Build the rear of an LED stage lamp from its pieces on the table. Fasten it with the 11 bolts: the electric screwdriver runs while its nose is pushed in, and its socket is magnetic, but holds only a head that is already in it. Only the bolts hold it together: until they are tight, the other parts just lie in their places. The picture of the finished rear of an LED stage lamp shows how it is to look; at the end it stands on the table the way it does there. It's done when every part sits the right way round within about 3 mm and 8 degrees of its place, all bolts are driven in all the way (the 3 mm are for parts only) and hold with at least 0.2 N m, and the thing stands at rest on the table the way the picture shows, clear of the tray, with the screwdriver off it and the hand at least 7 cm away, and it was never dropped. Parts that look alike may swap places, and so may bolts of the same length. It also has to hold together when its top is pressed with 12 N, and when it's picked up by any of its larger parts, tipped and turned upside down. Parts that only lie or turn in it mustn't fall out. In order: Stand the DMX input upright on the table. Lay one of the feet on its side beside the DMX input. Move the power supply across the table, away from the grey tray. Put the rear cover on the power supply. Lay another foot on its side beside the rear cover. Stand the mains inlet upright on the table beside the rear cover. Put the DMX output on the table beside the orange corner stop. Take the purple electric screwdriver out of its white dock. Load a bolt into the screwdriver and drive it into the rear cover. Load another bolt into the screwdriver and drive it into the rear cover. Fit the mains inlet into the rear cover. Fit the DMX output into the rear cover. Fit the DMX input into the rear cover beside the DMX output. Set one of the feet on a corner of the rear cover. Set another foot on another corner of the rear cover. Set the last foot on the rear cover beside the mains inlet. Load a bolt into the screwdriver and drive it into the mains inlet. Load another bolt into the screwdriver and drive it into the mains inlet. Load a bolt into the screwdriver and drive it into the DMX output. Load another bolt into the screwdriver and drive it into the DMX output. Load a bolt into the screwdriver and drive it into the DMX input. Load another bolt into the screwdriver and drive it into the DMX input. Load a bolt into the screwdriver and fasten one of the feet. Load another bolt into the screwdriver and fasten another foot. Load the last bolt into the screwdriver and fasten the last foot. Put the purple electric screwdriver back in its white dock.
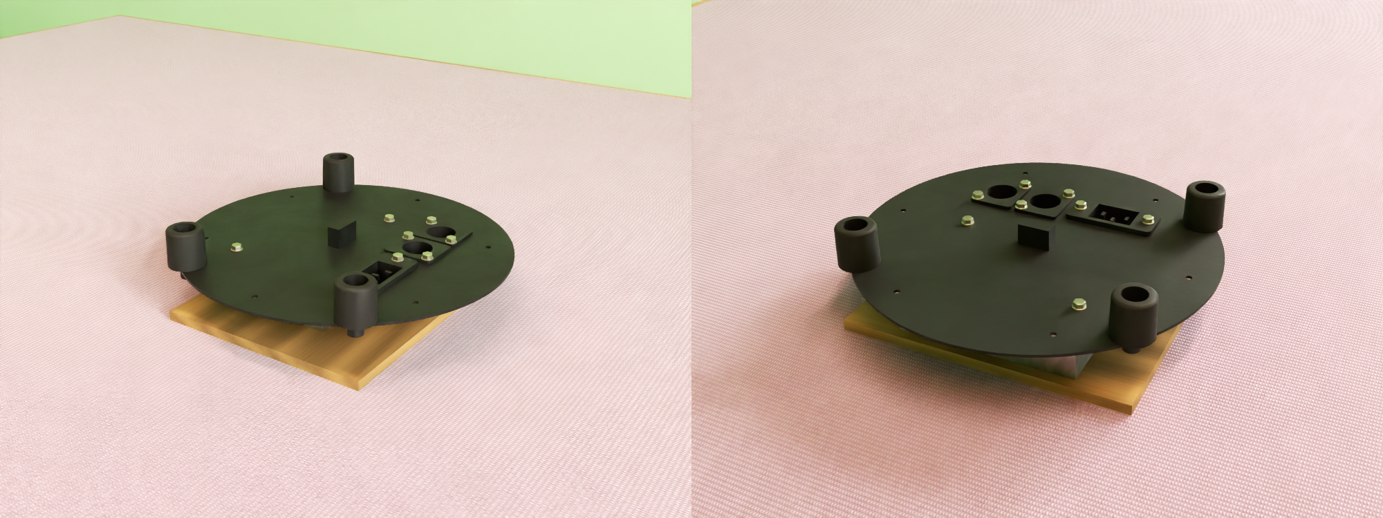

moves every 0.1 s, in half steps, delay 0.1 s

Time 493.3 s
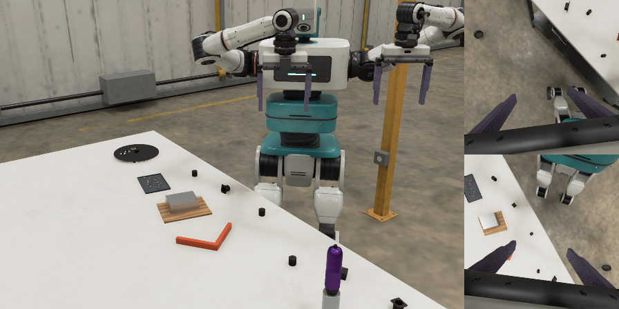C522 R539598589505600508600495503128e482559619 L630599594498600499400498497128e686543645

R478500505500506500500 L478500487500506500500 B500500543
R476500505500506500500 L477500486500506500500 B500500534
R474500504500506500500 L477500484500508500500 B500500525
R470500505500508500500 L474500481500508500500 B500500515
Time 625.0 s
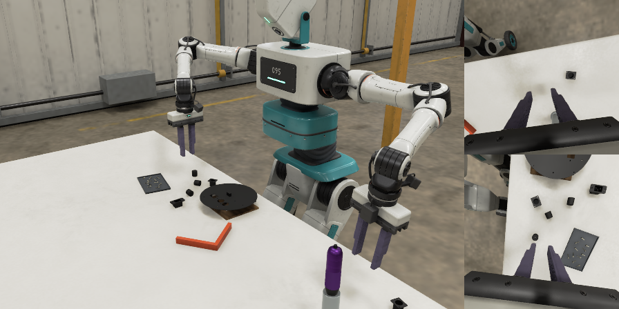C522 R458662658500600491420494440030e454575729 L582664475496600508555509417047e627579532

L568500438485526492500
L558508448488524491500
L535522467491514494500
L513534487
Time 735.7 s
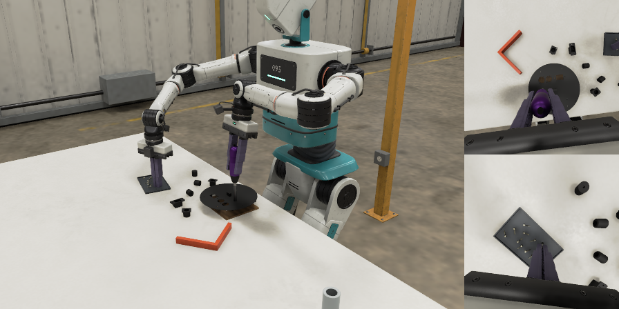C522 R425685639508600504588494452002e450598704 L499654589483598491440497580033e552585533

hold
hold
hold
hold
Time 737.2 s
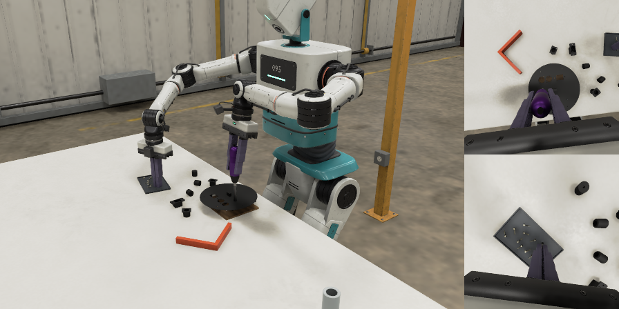C522 R425685639508600504588494452002e450598704 L499654589483598491440497580033e552585533

hold
hold
hold
hold
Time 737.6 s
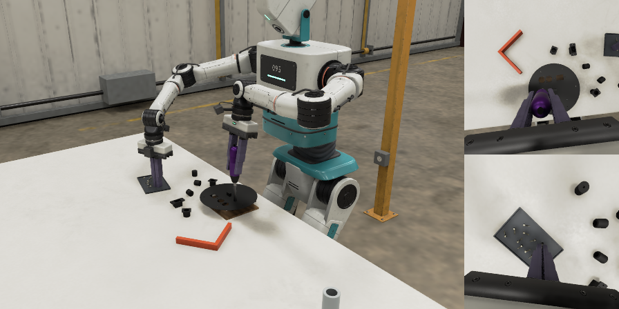C522 R425685639508600504588494452002e450598704 L499654589483598491440497580033e552585533

hold
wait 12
R500492498
R502476499
R511470496492516498500
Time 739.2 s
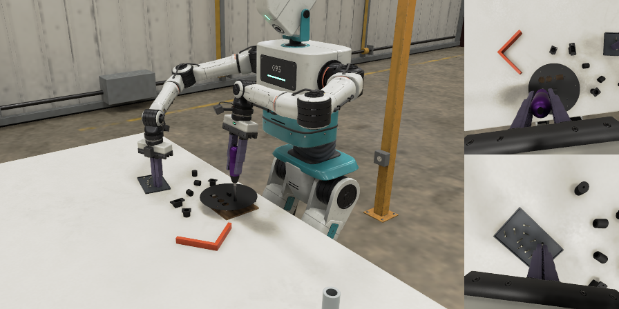C522 R425684639508600504588495452002e450597704 L499654589483598491440497580033e552585533

R528478494480538491500
R539486491469554484500
R546492488466560480500
R548492487465562475500
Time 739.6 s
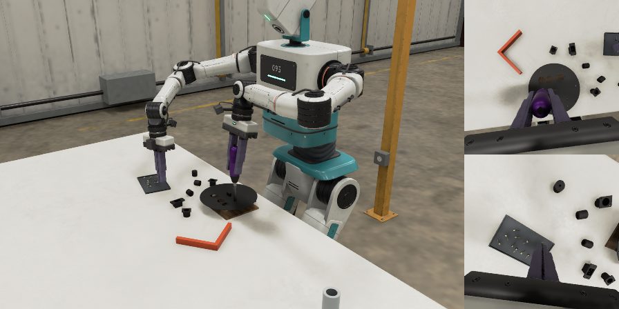C522 R433680639514598483568478430002e452598718 L499654589483598491440497580033e552585533

R548490487466560471500
R547490491467558465500
R549488491468558460500
R549488491471556456500
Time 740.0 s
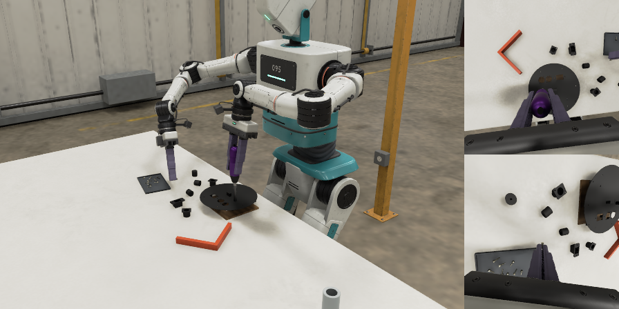C522 R446679636520585452522448417002e458601734 L499654589483598491440497580033e552585533

R549488491472552454500
R549488491473548450500 L502494500
R551488492472544446500 L501474502
R551486494472542444500 L492458515
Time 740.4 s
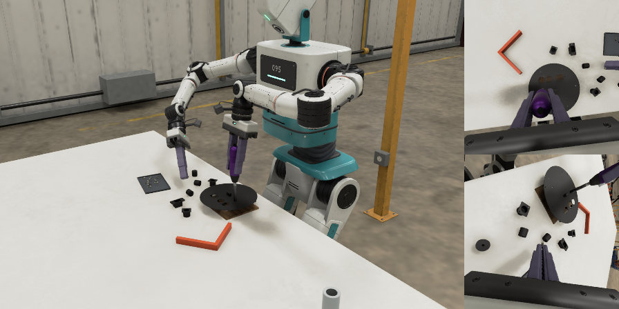C522 R459677634523564427468434432002e465604745 L499653589483598491440497580033e552584532

R548486495475538443500 L480450532
R546486497475534439500 L467456552
R546484497476530435500 L456466572
R546482497477526433500 L454472582
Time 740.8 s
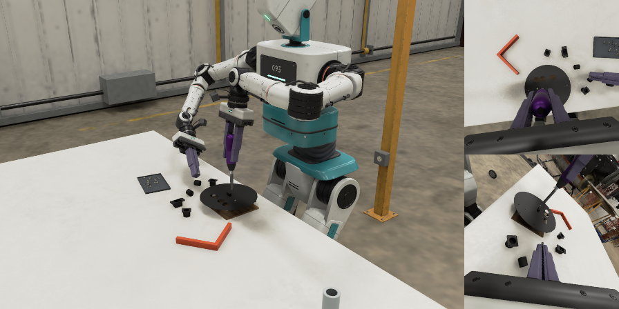C522 R471672632523534409420454463002e473610752 L492642600484598491440497580033e540579541

R548482497477522433500 L453474585
R542484498479516440500e531540507 L451474585
R531486499483510451500 L448474582
R519490498489506469500 L452478573502500500500
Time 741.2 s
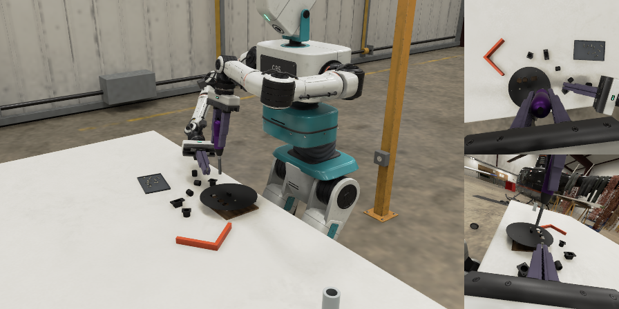C522 R480667631520509403403490479002e480619754 L481637619484598491440498580033e525575558

L461486563
R502500499499500498500 L476498542
L488510516
L496512501
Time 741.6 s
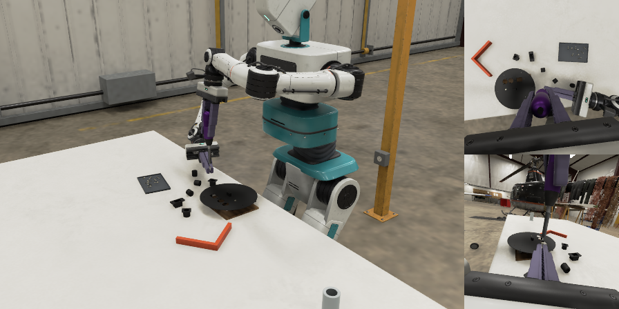C522 R480667631520506402402495480002e481620753 L475636629484598491440497580033e520574567

L500506498
hold
hold
hold
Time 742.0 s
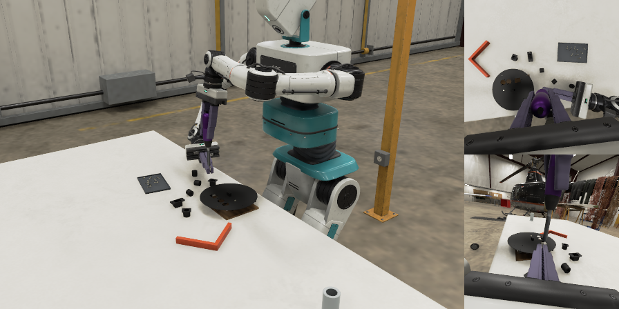C522 R480667631520506402402495480002e481620753 L475637629484598492440497580033e520575567

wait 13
L501500502
L505504505
L505508505
R500498500 L502508500
L500504500
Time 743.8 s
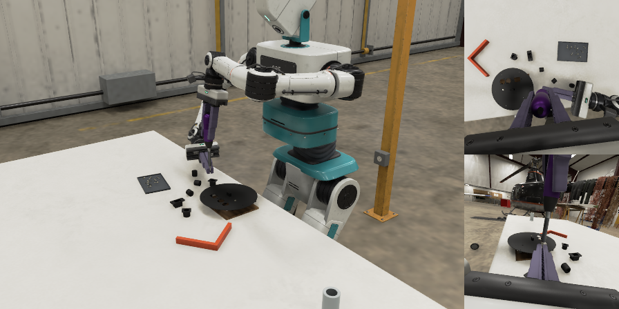C522 R481667631520506402402495480002e481620754 L476639629484598491440497580033e520576567

L500500500
hold
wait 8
L500502500
L500506500
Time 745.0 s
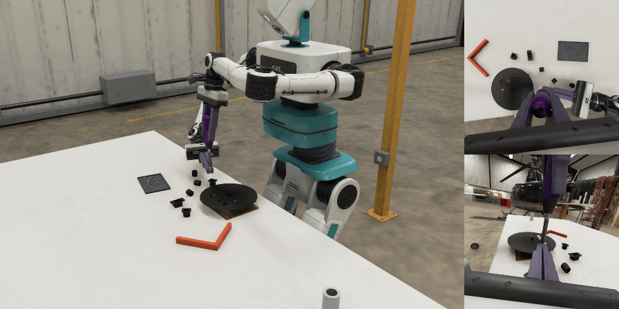C522 R480667631520507402402495480002e481620754 L476639629484598491440497580033e520576567

L500510500
L500512500
L500512500
L500512500
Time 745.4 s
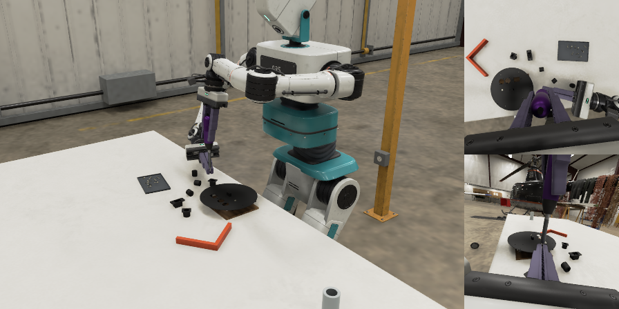C522 R480667631519507402402495480002e481620754 L476641629484598492440497580033e520577567

hold
hold
hold
hold
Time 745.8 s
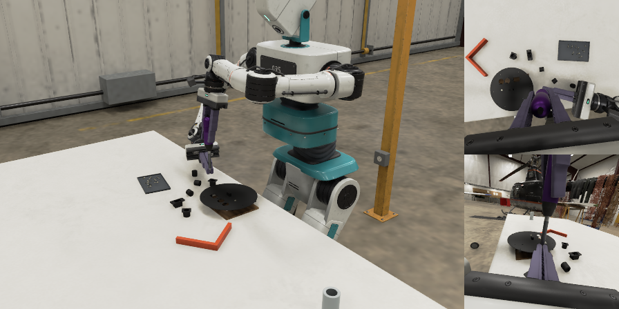C522 R480667631519507402402495480002e481620754 L476641629484598491440497580033e520577567

hold
hold
L500504502
L500500500
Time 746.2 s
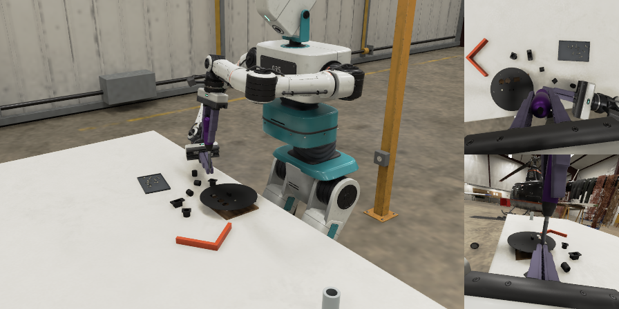C522 R480667631519507402402495480002e481620754 L476641629484598491440498580033e519577567

L500498500
L501496502
hold
hold
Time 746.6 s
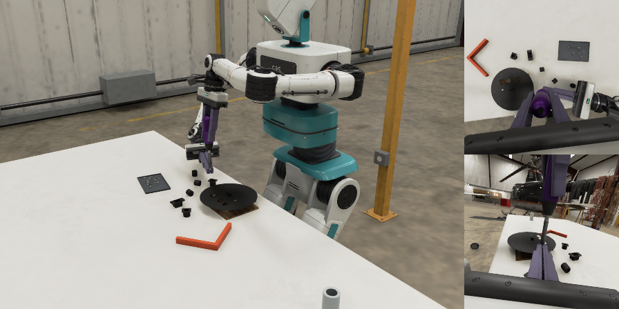C522 R481667631520506402402495480001e481620754 L476640629484598491440498580033e519576567

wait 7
R500500500500500500514
R500500500500500500511
R502500500
hold
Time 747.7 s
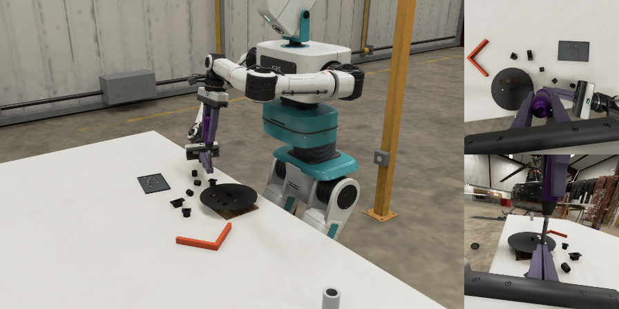C522 R480667631520507402402495480001e481620754 L476640629484598491440498580033e519576567

hold
hold
hold
R499502504
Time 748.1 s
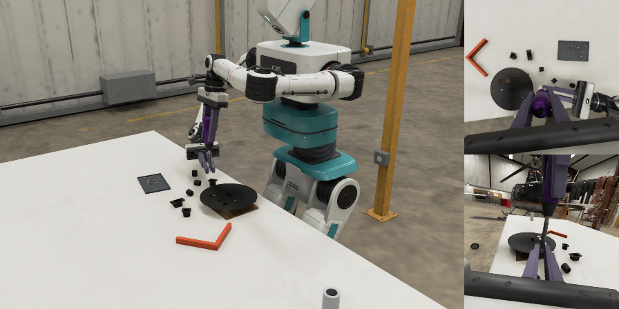C522 R481667631520506402402495480012e481620754 L476640629484598492440497580033e520576567

R498504510
R496506516
R494508517
R495506513
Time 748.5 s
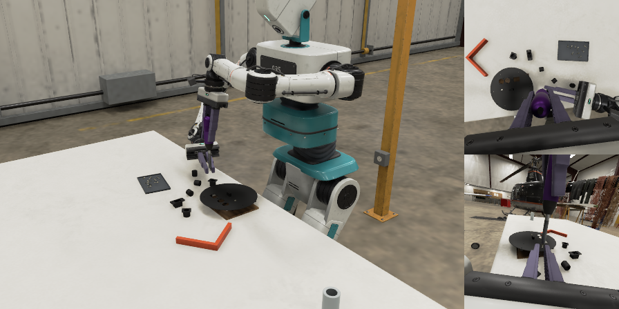C522 R480668634520506402402495480012e481619755 L476640629484598492440497580033e520576567

hold
hold
hold
hold
L500498500
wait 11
R499500506 L505500495
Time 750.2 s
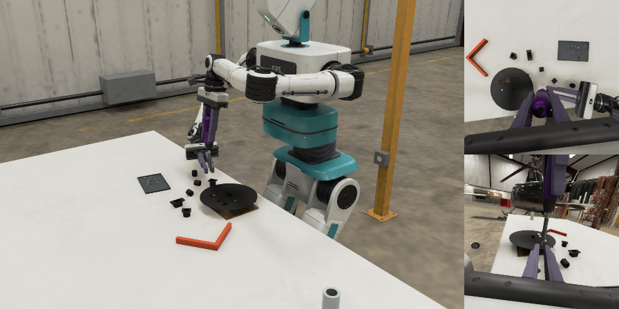C522 R480668635520506402402495480012e481619755 L476640629484598492440497580033e520576567

R496498518502500500500 L522502487
R491496529512500503500 L539506474
R483492537527498506500 L552506461
R474492541541498510500 L561508453
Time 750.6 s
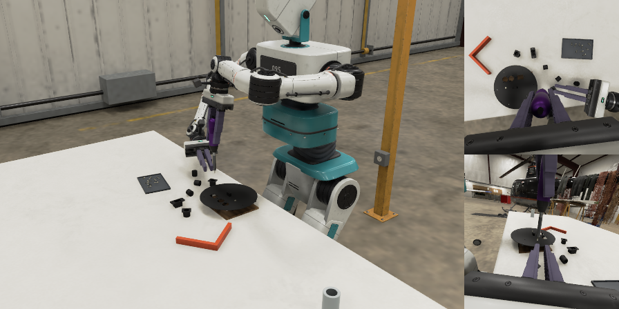C522 R477667640520517404402495479012e480611759 L484642624483598492441497580033e524577559

R471492543546500513500 L562510453
R471492545546500513500 L557512460
R471490546545500511500 L539518472
R469490546545500511500 L520524484
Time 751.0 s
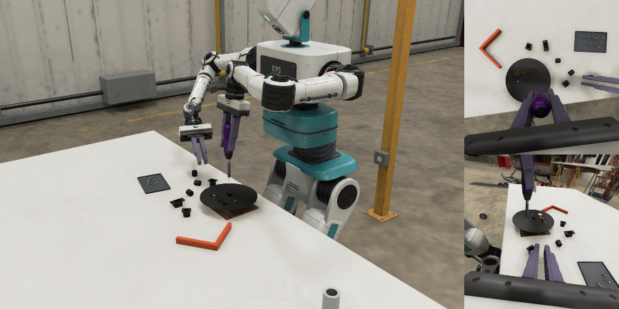C522 R471664650516555418403493476012e478593763 L496646615483598492440497580033e531579549

R468492548547500511500 L508522494
R469494546545500511500 L502514499
R473494537537502509500 L502504500500502500500
R482494524525502506500
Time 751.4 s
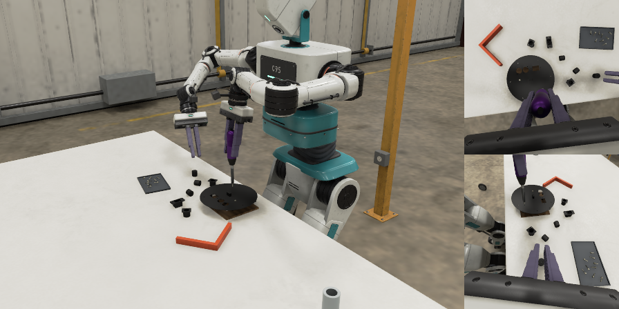C522 R465662658511578438403494475012e477590762 L497649614484598492441497581033e532581548

R493498513512500503500 L500498500
hold
R500500500
hold
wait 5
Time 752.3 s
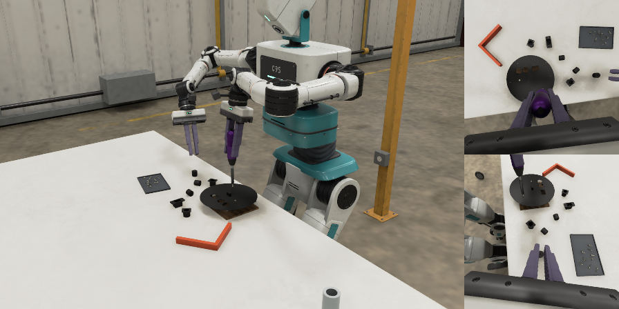C522 R464662659510580440403494475012e476590762 L497649614484598492441497581033e532581548

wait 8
L500500500
L498504500
L498506500
L500506500
L500504500
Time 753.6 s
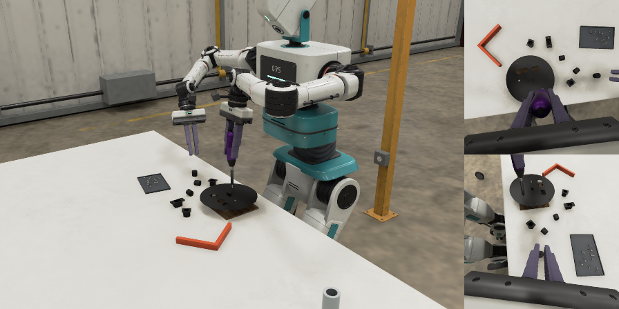C522 R464662659510580440403494475012e476590762 L496650614483598492441497581033e532582548

L502506500
hold
L500506500
hold
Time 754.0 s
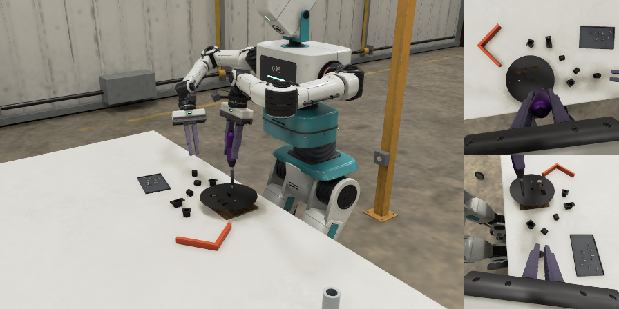C522 R464662659510580440403494475012e476590762 L496650614483598492441497581033e532582548

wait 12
L502504500
L502500500
L502496500
hold
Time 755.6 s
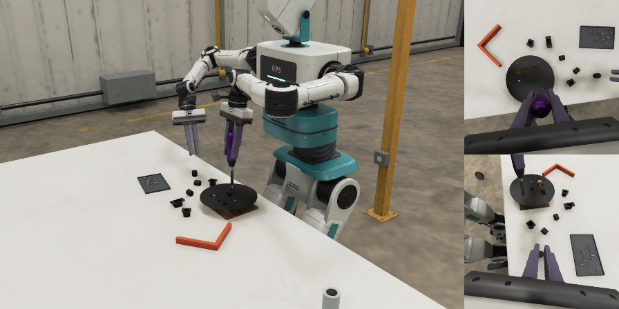C522 R464662659510580440403494475012e476590762 L496650614483598492441497581033e532582548

L502498500
L501500502
L501502502
L502502500
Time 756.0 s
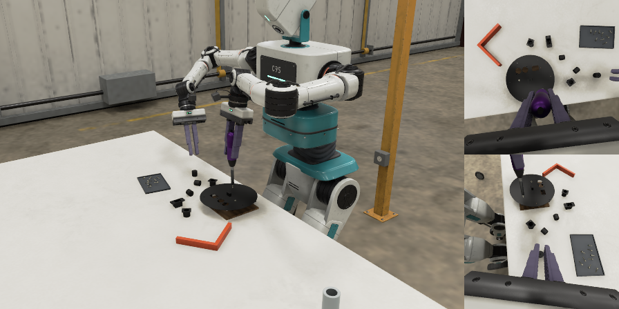C522 R464662659510580440403494475012e476590762 L497650614483598492441497581033e532582548

L502502500
L500502500
hold
hold
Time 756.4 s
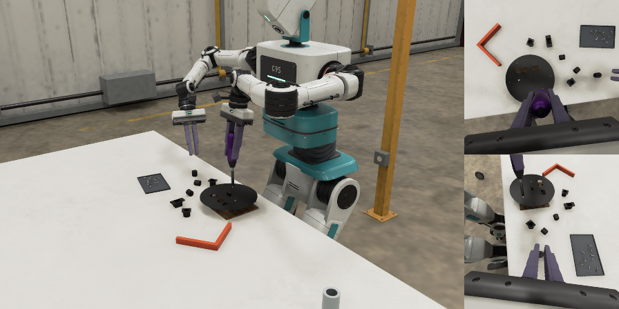C522 R464662659510580440403494475012e476590762 L497651614483598492441497581033e532582548

hold
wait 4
L502502500
L502504500
L502506500
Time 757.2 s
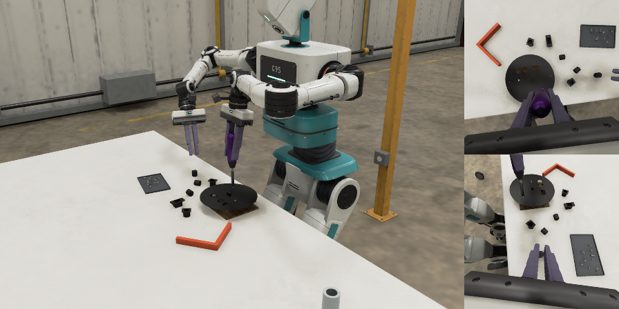C522 R464662659510580440403494475012e476590762 L497652614483598492441497581033e532583548

L502504500
hold
hold
L500504500
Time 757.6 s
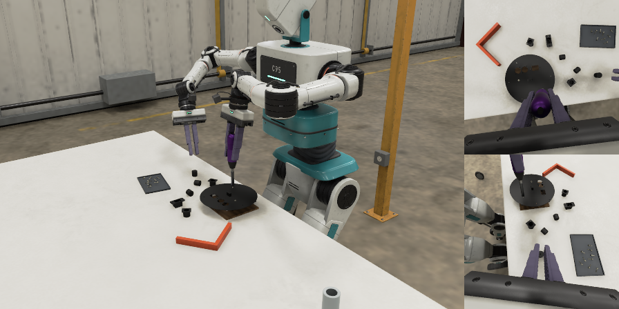C522 R464662659510580440403494475012e476590762 L497652614483598491441497581033e532583548

hold
hold
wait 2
L501500502
L501494502
